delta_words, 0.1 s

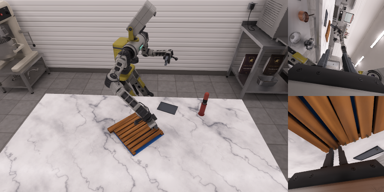R 71 942 771, 45 88 18, -37 0 93, 15. L 200 847 1478, -32 -1 -95, 0 -100 1, 40. Base. Camera 987, -1 65 76, 100 1 0

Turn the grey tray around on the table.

R right 4 up 16 away 9 ccw 5 tipleft 1 L right 0 B500500500
